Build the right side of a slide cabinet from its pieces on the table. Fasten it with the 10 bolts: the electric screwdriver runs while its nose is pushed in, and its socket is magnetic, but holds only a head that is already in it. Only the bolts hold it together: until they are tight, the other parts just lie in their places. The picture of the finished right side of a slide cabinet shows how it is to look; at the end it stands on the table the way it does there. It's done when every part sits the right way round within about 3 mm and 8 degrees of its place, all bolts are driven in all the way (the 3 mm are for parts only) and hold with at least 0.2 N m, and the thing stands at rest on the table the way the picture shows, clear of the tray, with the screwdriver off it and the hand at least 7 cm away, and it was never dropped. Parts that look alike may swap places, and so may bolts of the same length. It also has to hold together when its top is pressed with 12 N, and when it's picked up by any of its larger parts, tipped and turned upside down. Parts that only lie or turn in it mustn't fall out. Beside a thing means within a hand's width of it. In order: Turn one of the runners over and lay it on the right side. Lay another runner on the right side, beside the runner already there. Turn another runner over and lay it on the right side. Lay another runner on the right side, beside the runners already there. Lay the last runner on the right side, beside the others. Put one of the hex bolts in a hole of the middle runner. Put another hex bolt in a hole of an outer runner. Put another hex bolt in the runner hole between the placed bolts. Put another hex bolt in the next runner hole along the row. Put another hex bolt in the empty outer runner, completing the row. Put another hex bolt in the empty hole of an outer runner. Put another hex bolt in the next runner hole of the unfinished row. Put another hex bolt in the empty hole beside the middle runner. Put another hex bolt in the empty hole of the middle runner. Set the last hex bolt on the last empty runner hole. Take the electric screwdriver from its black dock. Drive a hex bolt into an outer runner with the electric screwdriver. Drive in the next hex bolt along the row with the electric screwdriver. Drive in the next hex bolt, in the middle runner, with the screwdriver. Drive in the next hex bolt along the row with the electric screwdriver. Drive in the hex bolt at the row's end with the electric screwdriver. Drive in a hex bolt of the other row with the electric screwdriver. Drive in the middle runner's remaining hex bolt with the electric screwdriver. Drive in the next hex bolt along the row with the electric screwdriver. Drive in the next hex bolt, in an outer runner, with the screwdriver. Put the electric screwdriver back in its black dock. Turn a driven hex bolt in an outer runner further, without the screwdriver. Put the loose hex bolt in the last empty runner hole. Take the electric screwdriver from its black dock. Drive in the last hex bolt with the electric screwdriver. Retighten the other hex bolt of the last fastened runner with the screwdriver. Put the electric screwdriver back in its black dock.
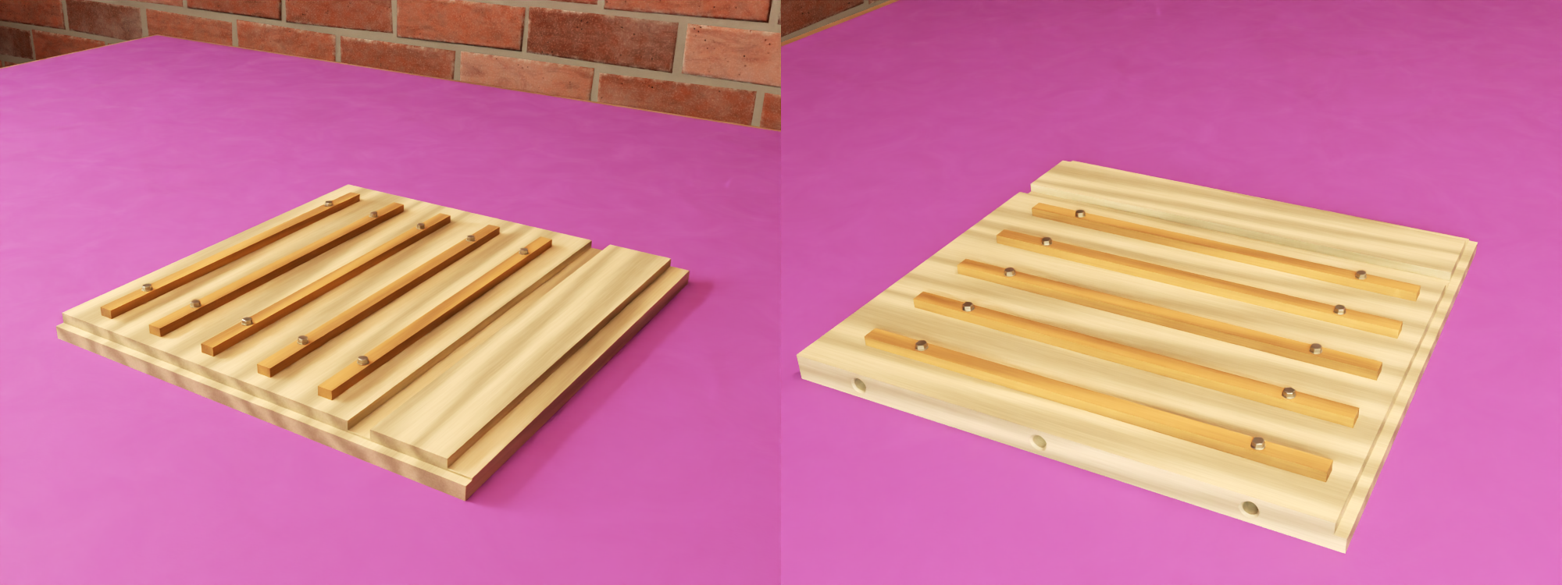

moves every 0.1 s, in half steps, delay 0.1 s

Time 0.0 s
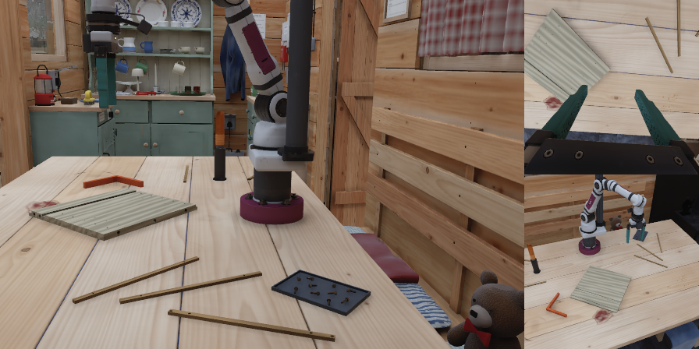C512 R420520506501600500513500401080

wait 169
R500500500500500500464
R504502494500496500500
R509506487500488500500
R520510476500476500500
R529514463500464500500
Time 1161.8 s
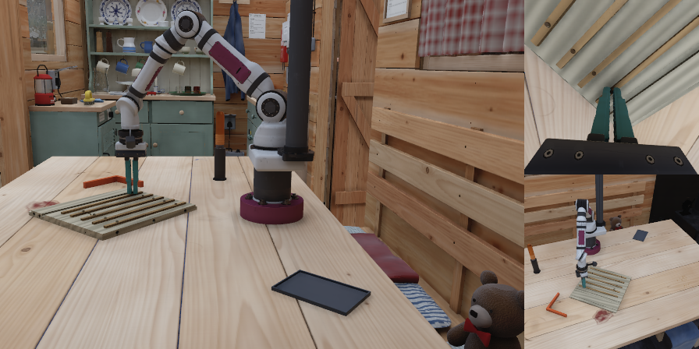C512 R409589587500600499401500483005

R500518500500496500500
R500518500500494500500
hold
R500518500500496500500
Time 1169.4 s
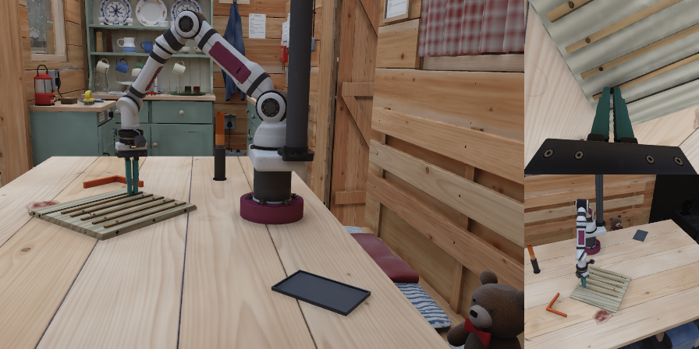C512 R409589587500600499411500454005

hold
hold
hold
hold
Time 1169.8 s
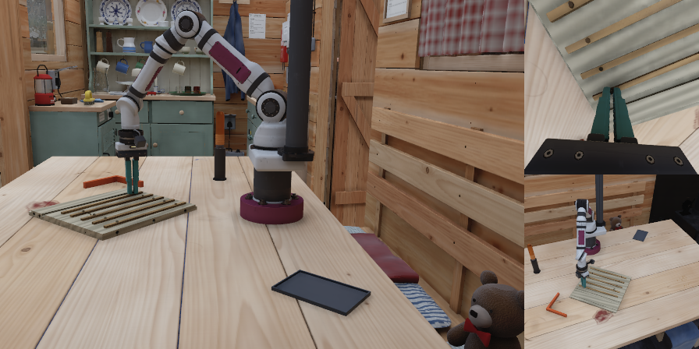C512 R409589587500600499411500454005

hold
hold
hold
hold
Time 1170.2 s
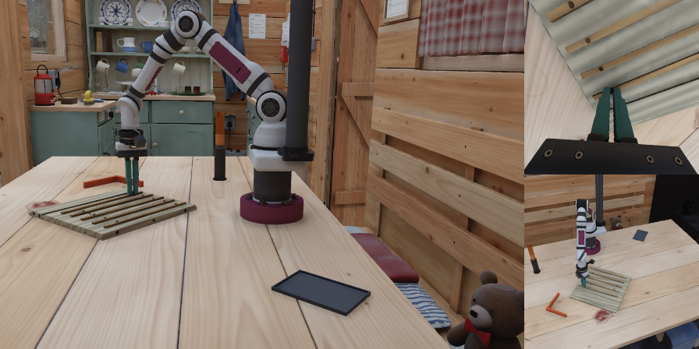C512 R409589587500600499411500454005

hold
hold
hold
hold
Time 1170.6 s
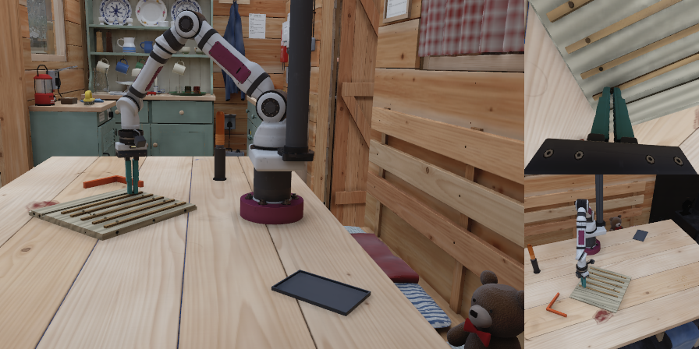C512 R409589587500600499411500454005

hold
R500518500500496500500
R500518500500494500500
R500518500500494500500
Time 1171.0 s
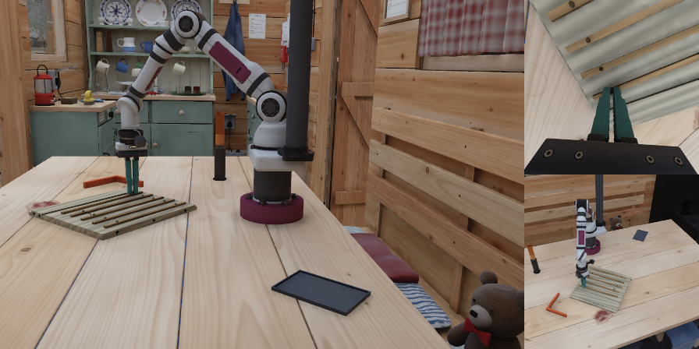C512 R409589587500600499412500453005

R500518500500494500500
R500518500500492500500
R500518500500492500500
R500518500500494500500
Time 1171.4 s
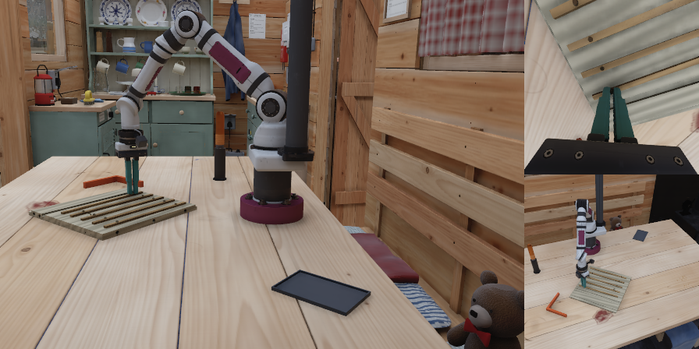C512 R409589587500600499414500449005

R500518500500494500500
R500518500500492500500
R500518500500492500500
R500518500499492498500
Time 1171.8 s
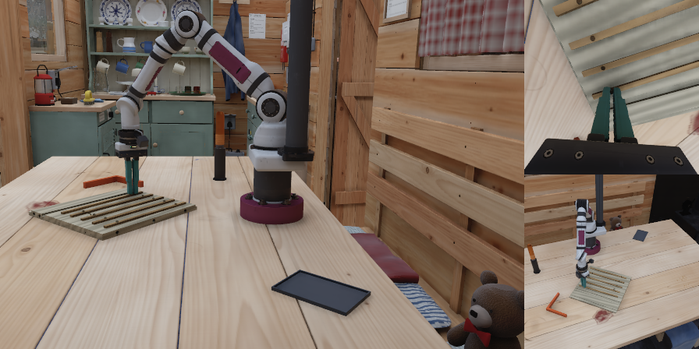C512 R409589587500600499416500446005

R500518500499492498500
R500518500500492500500
R500518500500494500500
R500518500500494500500
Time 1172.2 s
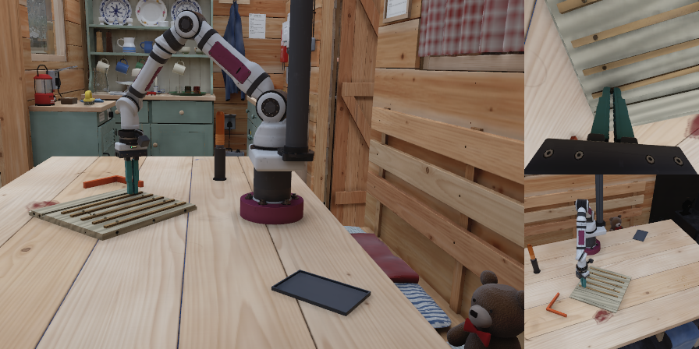C512 R409589587501600499418500442005

R500518500500492500500
R500518500500492500500
R498518501500494500500
R498518501500494500500
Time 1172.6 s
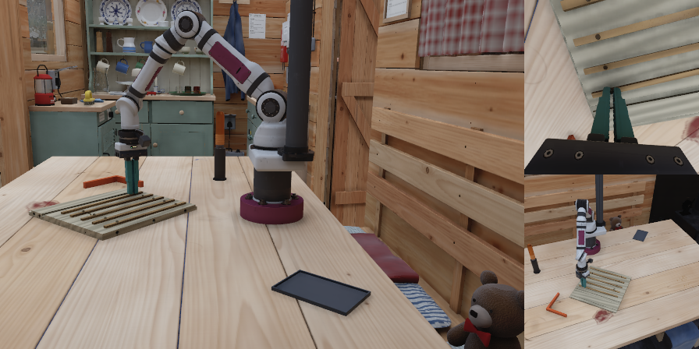C512 R409589587501600499421500439005

R498518501500492500500
R500518500500492500500
R500518500500494500500
R500518500498494501500
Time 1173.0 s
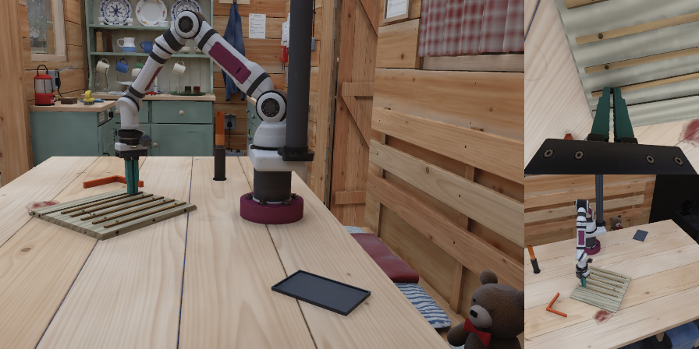C512 R409589587501600499424500435005

R500518500498494501500
R500518500500492500500
R498518501500492500500
R498520501500494500500
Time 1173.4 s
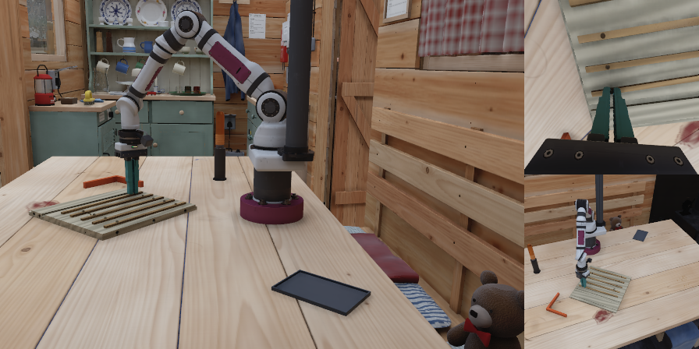C512 R409589587501600499426500432005

R498520501500494500500
R498518501500492500500
R498518501500492500500
R498518501500494500500
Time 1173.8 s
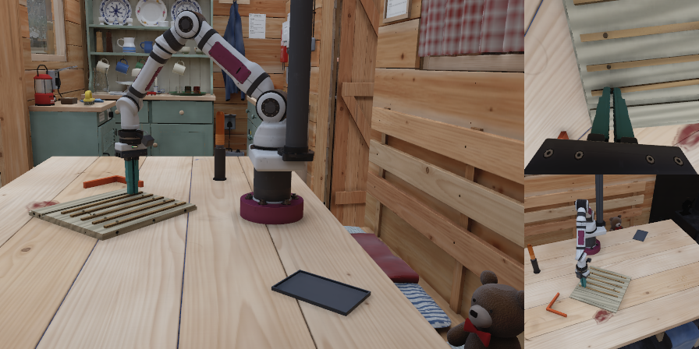C512 R409589587501600499429500429005

R497518499500494500500
R497518499500492500500
R498518501500492500500
R498518501498492501500
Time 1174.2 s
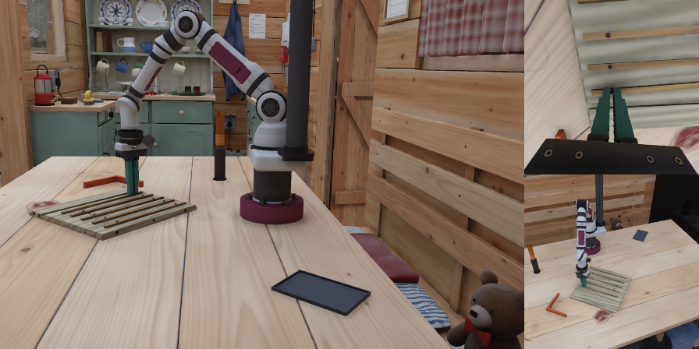C512 R409589587501600499433500426005

R498520501498494501500
R498518501500494500500
R498518501500492500500
R498518501500492500500
